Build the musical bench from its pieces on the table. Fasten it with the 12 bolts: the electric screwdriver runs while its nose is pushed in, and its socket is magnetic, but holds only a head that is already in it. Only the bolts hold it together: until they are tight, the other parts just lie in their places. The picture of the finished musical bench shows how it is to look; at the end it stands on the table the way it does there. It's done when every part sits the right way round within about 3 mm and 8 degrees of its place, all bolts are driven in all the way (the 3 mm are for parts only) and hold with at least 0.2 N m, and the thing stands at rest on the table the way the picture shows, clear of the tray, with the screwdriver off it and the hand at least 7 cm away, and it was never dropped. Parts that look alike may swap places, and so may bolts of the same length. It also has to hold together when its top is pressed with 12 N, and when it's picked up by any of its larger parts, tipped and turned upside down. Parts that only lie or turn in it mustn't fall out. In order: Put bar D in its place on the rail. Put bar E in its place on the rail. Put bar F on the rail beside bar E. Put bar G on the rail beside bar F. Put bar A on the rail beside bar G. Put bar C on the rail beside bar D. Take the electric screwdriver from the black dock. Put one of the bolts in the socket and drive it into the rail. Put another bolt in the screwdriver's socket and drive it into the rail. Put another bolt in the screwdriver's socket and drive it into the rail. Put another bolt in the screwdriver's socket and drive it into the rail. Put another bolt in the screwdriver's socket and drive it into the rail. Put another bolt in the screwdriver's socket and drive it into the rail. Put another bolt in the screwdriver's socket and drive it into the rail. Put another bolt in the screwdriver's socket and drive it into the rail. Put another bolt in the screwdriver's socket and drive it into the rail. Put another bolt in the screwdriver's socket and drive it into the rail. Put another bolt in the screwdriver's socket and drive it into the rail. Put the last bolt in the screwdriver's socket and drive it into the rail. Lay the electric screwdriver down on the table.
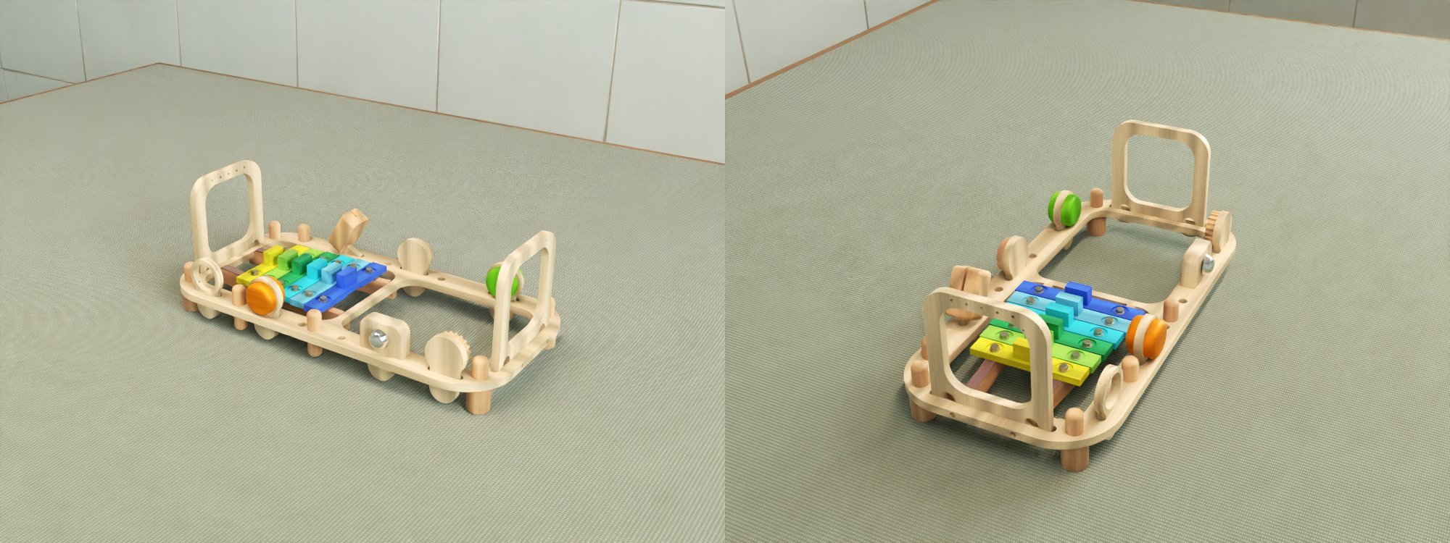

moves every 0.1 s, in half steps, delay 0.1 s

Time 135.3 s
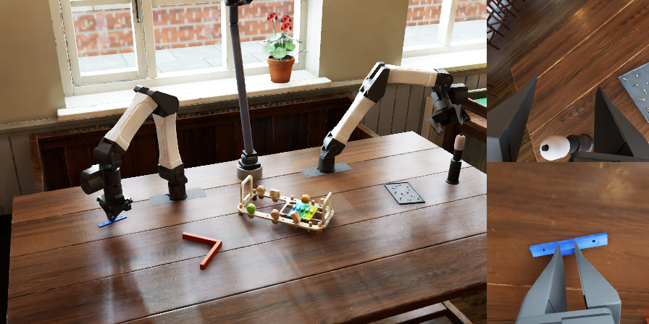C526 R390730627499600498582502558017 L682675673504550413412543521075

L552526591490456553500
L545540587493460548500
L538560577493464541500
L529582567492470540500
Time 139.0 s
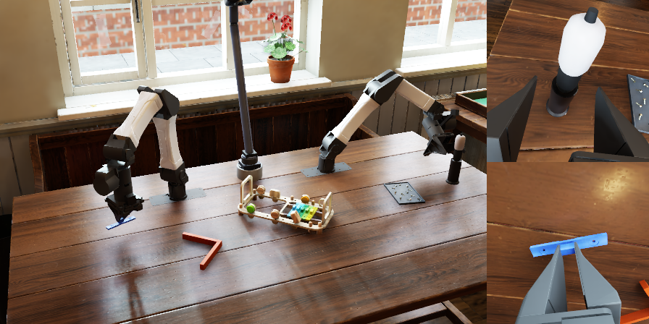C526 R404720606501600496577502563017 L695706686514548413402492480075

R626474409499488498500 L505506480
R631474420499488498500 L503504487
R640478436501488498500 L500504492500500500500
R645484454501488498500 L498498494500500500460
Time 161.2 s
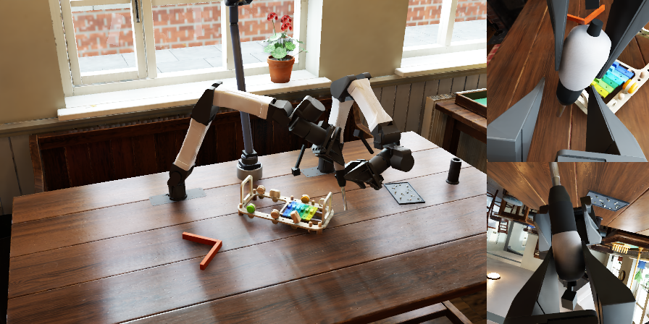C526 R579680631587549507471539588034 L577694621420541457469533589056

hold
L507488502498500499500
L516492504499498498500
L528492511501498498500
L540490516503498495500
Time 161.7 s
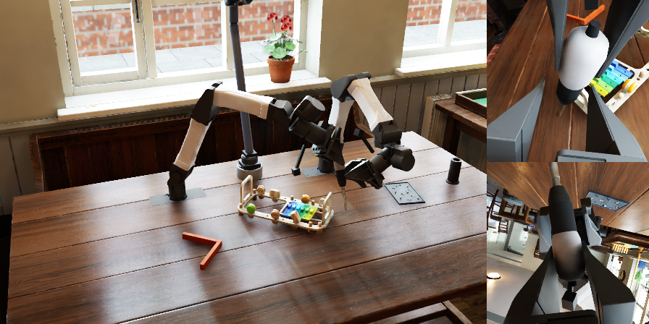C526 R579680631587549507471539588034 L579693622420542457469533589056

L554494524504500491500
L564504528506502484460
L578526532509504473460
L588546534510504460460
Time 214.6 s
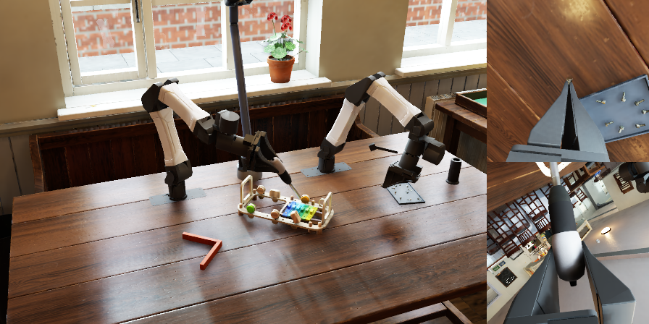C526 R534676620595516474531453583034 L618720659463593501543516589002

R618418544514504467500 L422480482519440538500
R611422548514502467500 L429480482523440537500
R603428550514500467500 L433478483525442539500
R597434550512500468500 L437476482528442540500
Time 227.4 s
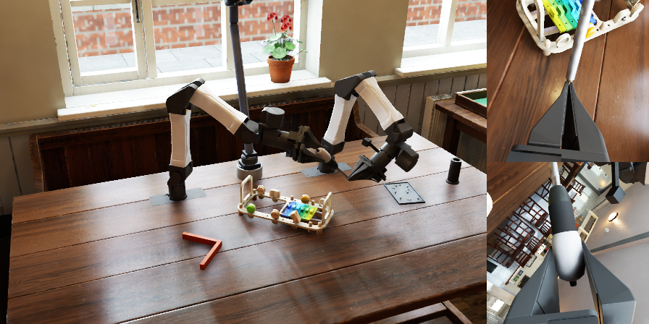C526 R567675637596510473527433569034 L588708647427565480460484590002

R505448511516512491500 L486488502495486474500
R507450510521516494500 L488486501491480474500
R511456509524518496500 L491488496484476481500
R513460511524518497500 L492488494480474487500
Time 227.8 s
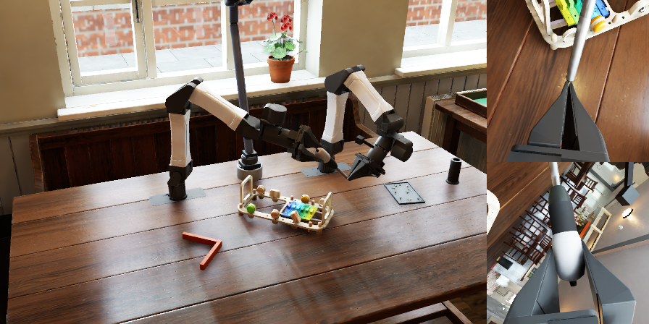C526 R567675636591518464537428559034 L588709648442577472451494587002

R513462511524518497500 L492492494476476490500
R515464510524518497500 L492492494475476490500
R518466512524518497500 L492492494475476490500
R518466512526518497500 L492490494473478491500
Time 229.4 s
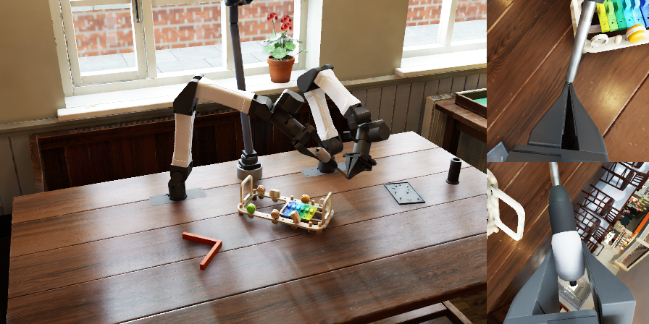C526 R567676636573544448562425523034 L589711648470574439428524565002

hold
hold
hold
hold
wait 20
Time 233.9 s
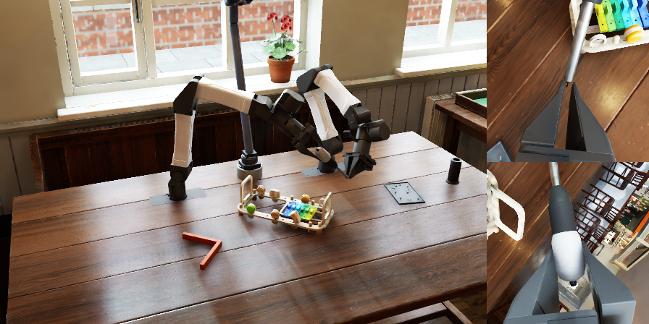C526 R567676636573544448562425523034 L589710648470574439428524565011

R509432493498500478500 L521486523500510492500
R504426493495498481500 L526490526500520485500
R498420492490490486500 L529496521503532474500
R495422491482484497500 L530504519503544466500
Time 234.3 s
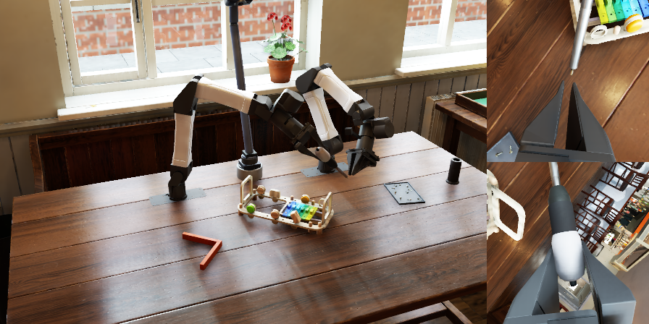C526 R566675636573545449562426524034 L593708652470576442434528570011

R492430494475474507500 L530510512503554460500
R492438500469464515500 L533514507504560455500
R489444505464456520500 L539518506504562455500
R490450507463450523500 L543518505505564457500
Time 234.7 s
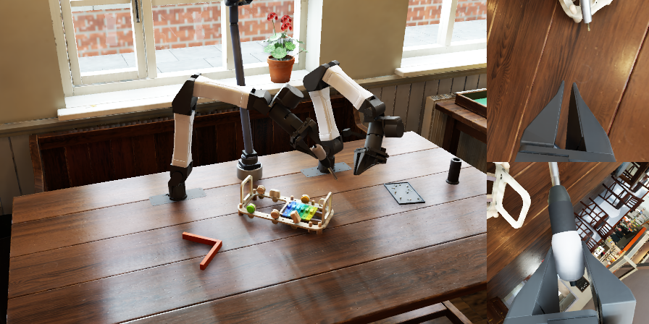C526 R562673636574551456567441545034 L598710655472584453467537587011

R488452508461446525500 L545520504506566461500
R488456508461444525500 L549520503506566463500
R486458508463444523500 L551520504507568465500
R483464507464444518500 L553520504507568467500
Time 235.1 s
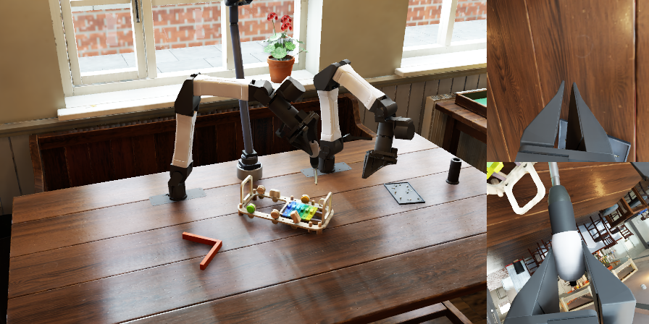C526 R558672637574560468560465572034 L604713656475590465507537593011

R483476505466448513500 L555518503508570471500
R486490502473456507500 L559518502509570473500
R496500499479468500500 L563518501511572474500
R505506495484480494500 L564518499512572476500
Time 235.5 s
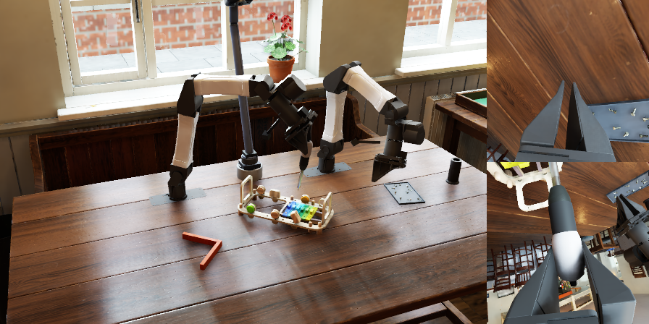C526 R553674639571568481535490593034 L615716657481596481555526580011

R506508492 L566516498513572480500
R507500490 L565514496512572484500
R509488489 L565514494513574486500
R510478493 L564516491513572488500
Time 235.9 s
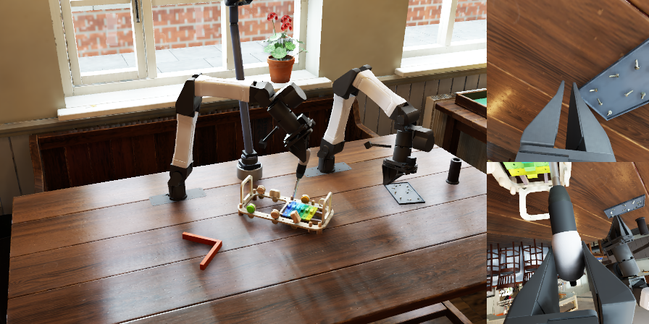C526 R552681639570570483529494595034 L624718657487599494582514555011

R513470494 L559520490514568490500
L555526489514560492500
L544532488510548493500
L532536489507534494500
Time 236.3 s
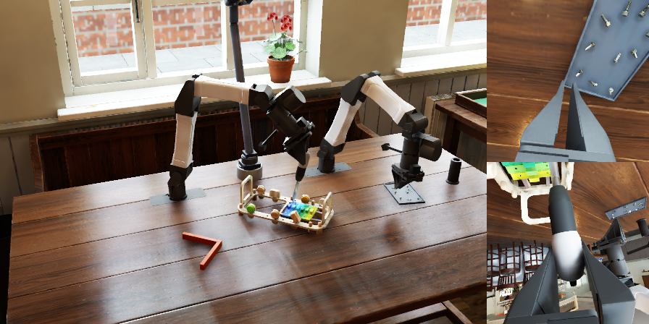C526 R551683638570570483529494595034 L636722656494600507599505514011

L517532495503520497500
L508524498
L500516500
hold
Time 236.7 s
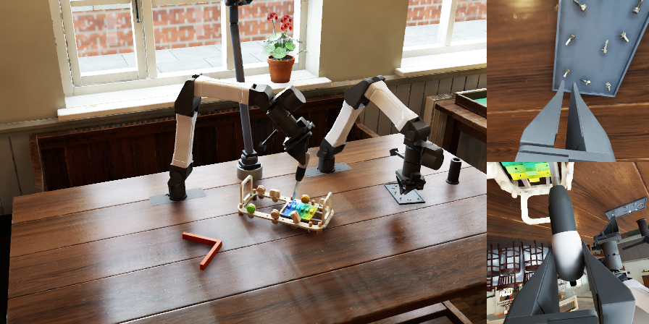C526 R551683638570570483529494595034 L639726655496599510600503503011

L499506502502502501500
L499506502
hold
hold
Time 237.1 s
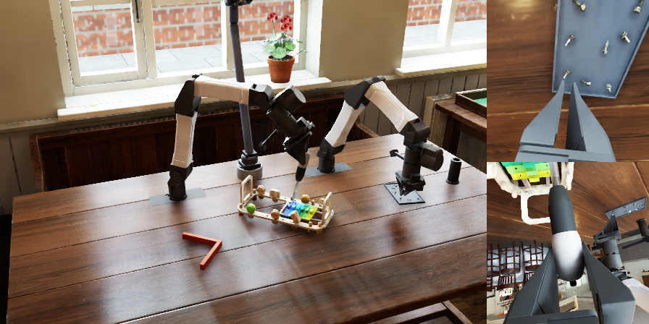C526 R551683638570570483529494595034 L639727655496599510600504503011

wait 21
R512466492
R514468490
R512470490
R512470492
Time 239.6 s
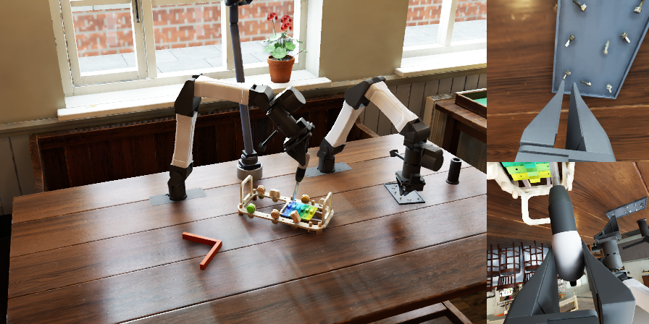C526 R551683638570569483529494595034 L639727655496599510600504503011

R512472492
R514472492
hold
R515468494
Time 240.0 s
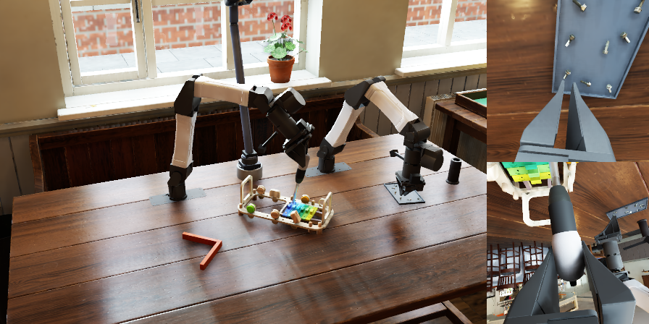C526 R551684637570569483529494595034 L639727655496599510600504503011

hold
R515470494
hold
hold
R515468494
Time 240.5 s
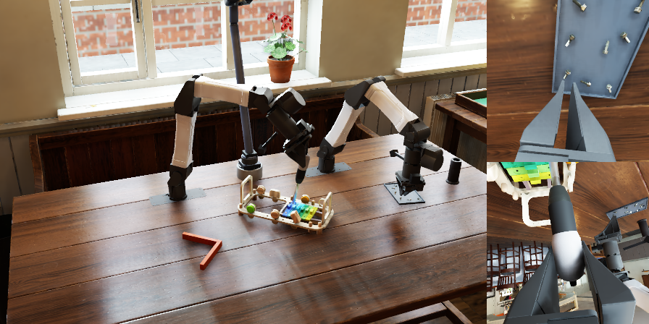C526 R551684637570569483529494595034 L639727655496599510600504503011

R515470494
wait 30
R513466494
R512466497496500485500 L498508501
R506466498493500481500 L498514501502504499500
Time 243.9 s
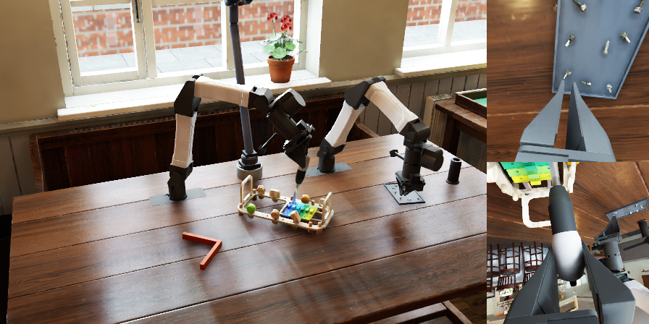C526 R551685638570569483529494596034 L639727655496599510600504502011

R499466498492502477500 L498520501502506501500
R494464500491502475500 L498522501502506501500
R490466503493500473500 L498522499
R488468503491500475500 L498518499
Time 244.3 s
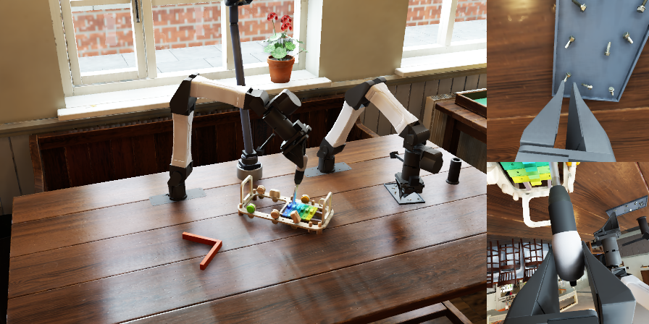C526 R550685638573566482529494596034 L639729655496599510600504500011

R487474506491500475500 L498514501500502500500
R484480502492500479500 L498512501
R480494503494500487500
R479512506497500497500 L498508501
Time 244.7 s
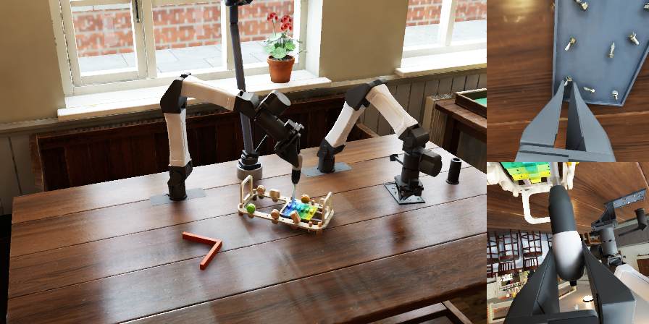C526 R546684639579558480528494596034 L638731655496599510600504500011

R472532506500500508500
R467554507503500518500 L498508501500502500497
R457574508506500529500 L498508501500502500507
R445590511508500537500 L498508501
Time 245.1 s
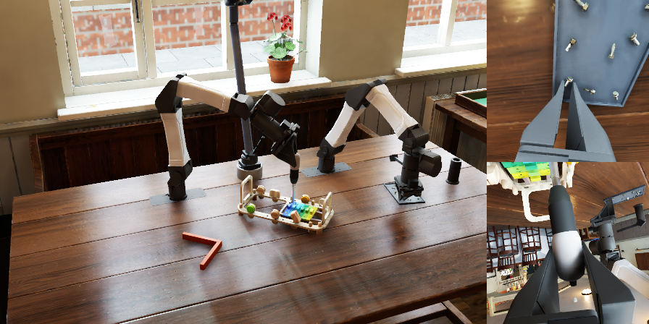C526 R544685640580556480528494596034 L639731655497599510600503499005

R432606517510500543500
R421620522510500549500 L496508501501500504497
R416628525508498552500
R411634525508500552500
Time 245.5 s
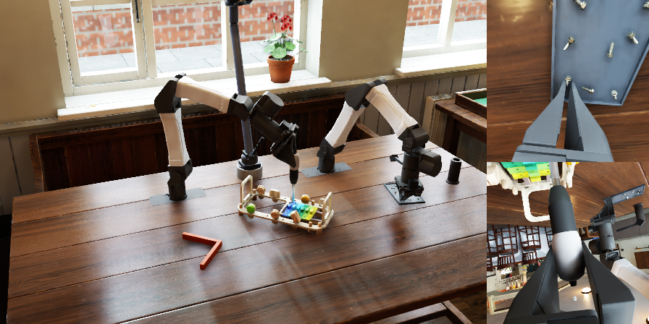C526 R544686640581555480528495596034 L639731655496599510600504500002

R406634528506500552500
R404636529506500552500
R404640529506500552500
R402642529507500554500
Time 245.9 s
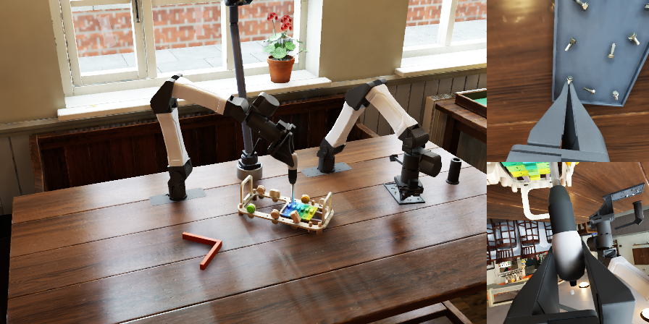C526 R542686642583551478527497596034 L638731655496599510600504500002

R403644531507500554500
R400646530505500557500
R402648529
R405650524510500559500
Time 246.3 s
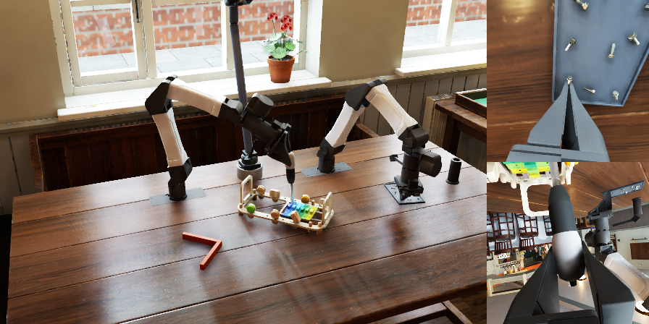C526 R540686644585546476527500596034 L639731655496599510600504500002

R408650519513500563500
R411648516516500566500
R415646515519502567500
R418644512521504569500
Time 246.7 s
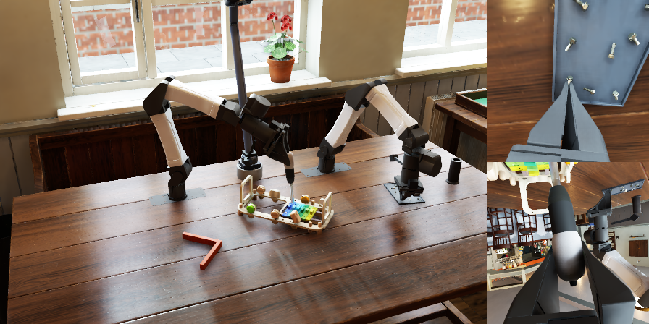C526 R540687644586545476527501596034 L638731655496599510600504500002

R420640512521504569500
R422638511523502568500
R424636511523502568500
R424634511523502566500
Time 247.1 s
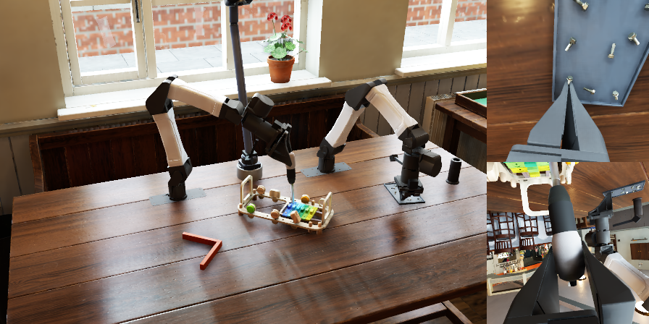C526 R541687643584549477527499596034 L639731655496599510600504500002

R426630510523502566500
R427628508522502564500
R429626507522504564500
R429624507522504563500
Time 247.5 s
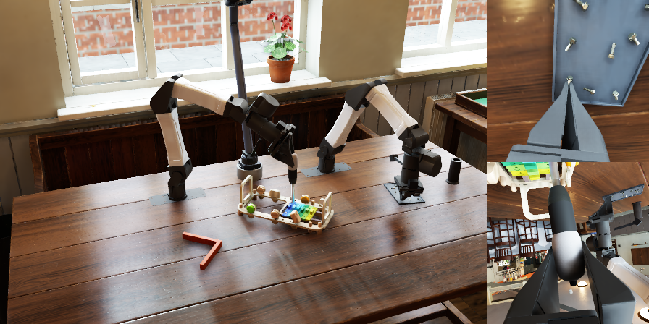C526 R543687641582553479527497596034 L638731655496599510600504500002

R428622510521504561500
R426622510
hold
hold
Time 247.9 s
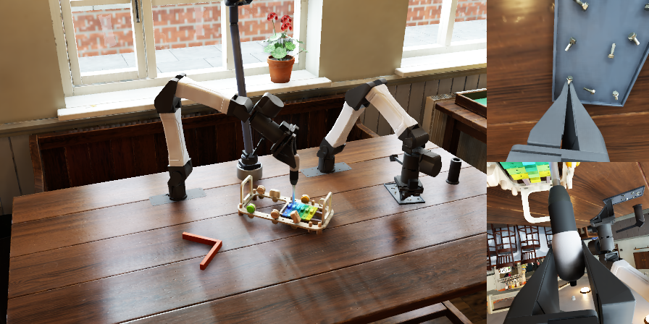C526 R544687640580556480527495596034 L639731655496599510600504500002

R421624516
hold
R421626516
hold
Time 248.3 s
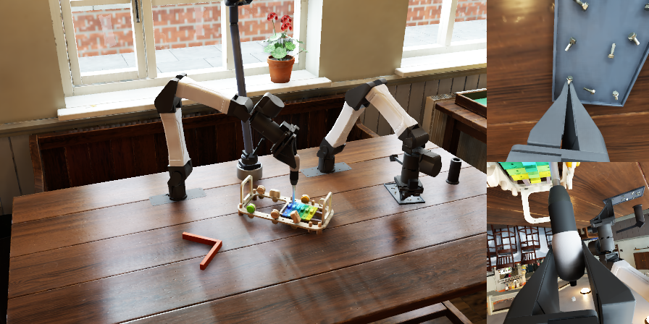C526 R544687640580556480528495596034 L638731655496599510600504500002

hold
R419626516
R419628516
hold
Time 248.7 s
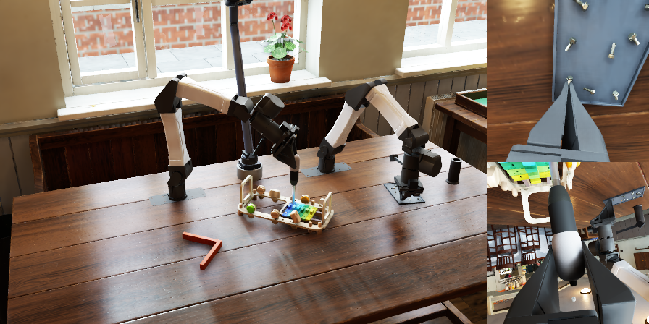C526 R544687640580556480528495596034 L639731655496599510600504500002

R421628516
hold
hold
R420628518
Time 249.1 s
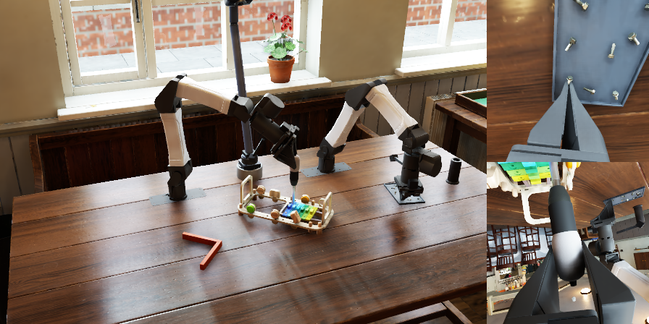C526 R544687640580556480528495596034 L638731655496599510600504500002

hold
hold
R419628516
hold
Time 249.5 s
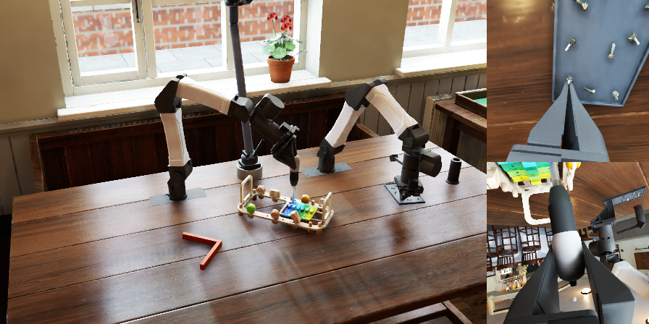C526 R544688640580556480528494596034 L638731655496599510600504500002

hold
R419628514
hold
hold
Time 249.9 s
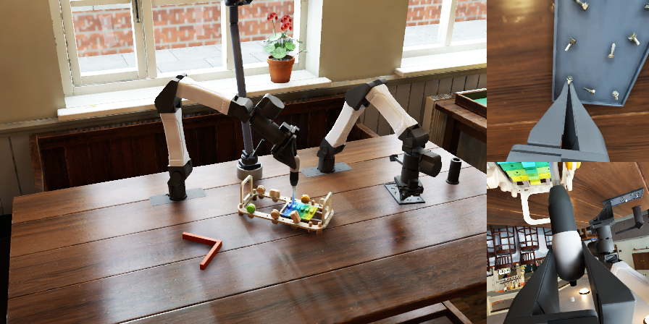C526 R544688640581556481527495596034 L638731655496599510600504500002

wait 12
R421626516 L498506499
R427616514514504552500 L498498499500502500500
R437602511513504546500 L499492498
R449586510511504539500
R460570507509502531500 L499492496
R471550502506502523500
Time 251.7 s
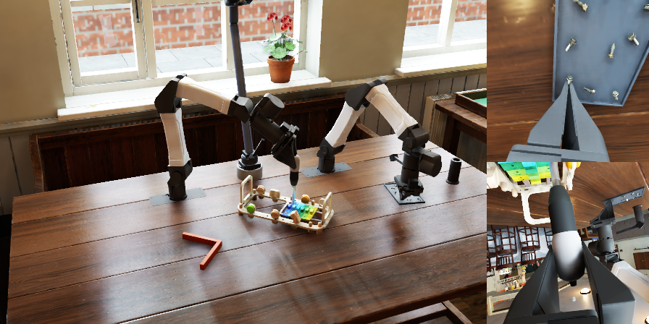C526 R544687640581556480527494596034 L638731655496599511600504499002

R482532501506502515500
R489518497504502507500
R493508491506502500500
R491504482512502497500
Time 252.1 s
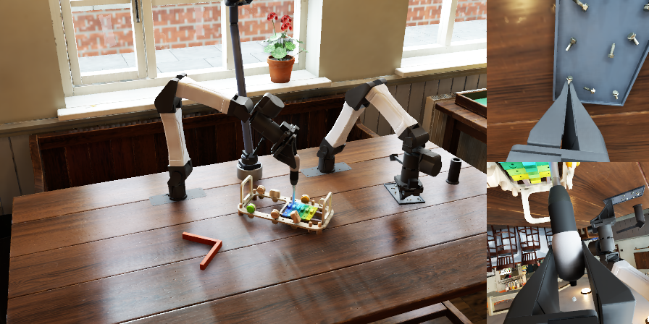C526 R544686639581555480528493596034 L638731655496599511600504499002

R486502473519502493500
R484504465522500490500
R483506461524500489500
R485506463524500489500
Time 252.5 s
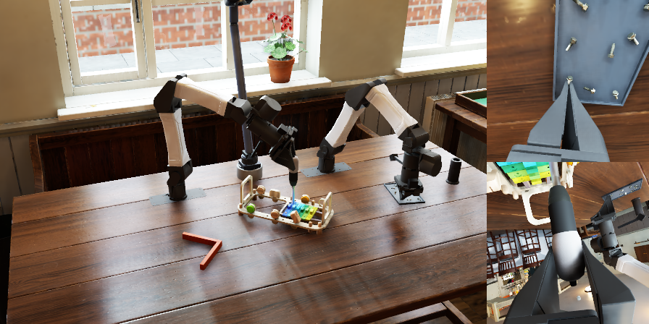C526 R542686635584553487527482595034 L638731655496599511600504499002

R484506463524502489500
R483506461523502487500
R481506462525502487500 L499492496498498499500
R481508462525502485500 L494480500498492501500
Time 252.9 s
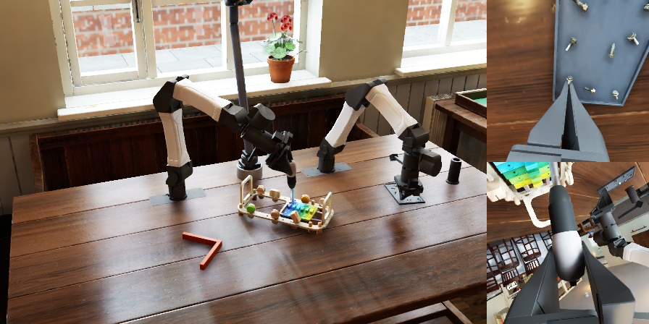C526 R540687630587549495524467591034 L638731655496599510600504499002

R482504464523500485500 L484466502499482504500
R487500466519500484500 L469454507499470511500
R490490472512498484500 L453450511500458515500
R497476480506498484500 L438458515503444520500
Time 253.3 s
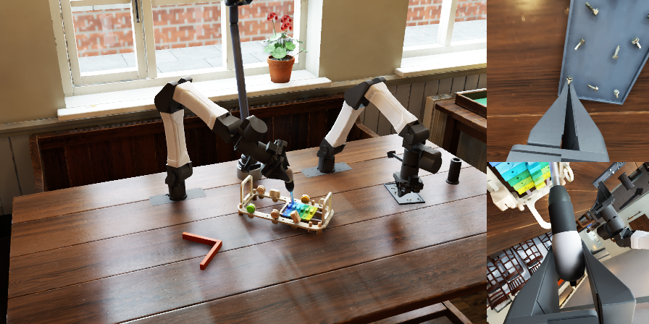C526 R537689624590543501521452585034 L635726656491599509599508512002

R502462485500498485500 L430472515506436523500
R507458488 L428482510509432525500
R509452489 L429490507513432525500
R514436490492498488500 L430492503515432525500
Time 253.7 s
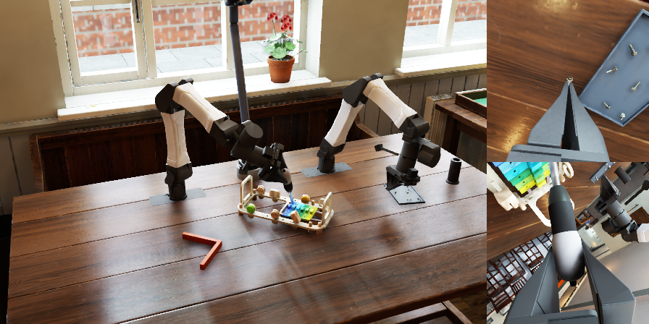C526 R536688622591541503521448583034 L623721658474596507586519548002

R523422494492500486500 L432492502518432526500
R542412495491506482500 L435488499518432526500
R562410499491514475500 L441486496520432528500
R584420512492520471500 L442484491525434528500
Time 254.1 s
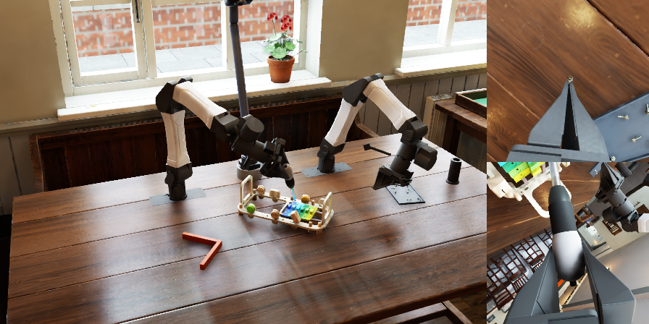C526 R539681621592539499522449583034 L611720658458591502556524579002

R596432523497524466500 L445482488527434530500
R598432533499526459500 L451480487527436530500
R592432541504526453500 L457478487529436529500
R582430548507524450500 L461476486531438531500
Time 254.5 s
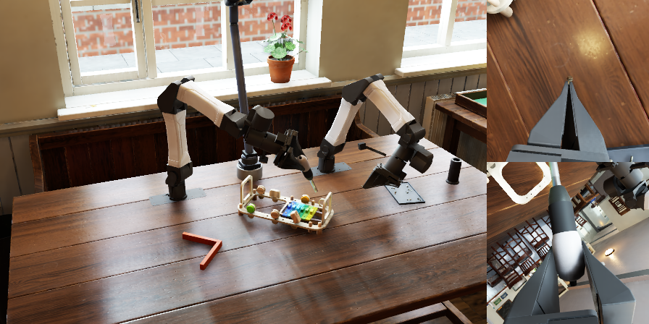C526 R551677624595529487528446579034 L603718656445583497522519596002

R574430550509520450500 L463476487532440533500
R561436547508516454500 L467478486534442532500
R548440539505510459500 L470478488534446532500
R532446526 L471478485530454527500
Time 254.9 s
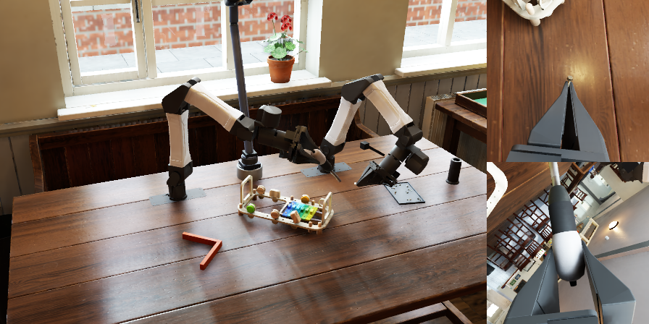C526 R564674633596512474528435571034 L596714653432572488480498598002

R521448517 L471476485523464523500
L476476488516476514500
R509444502 L479478491511486509500
L483482492
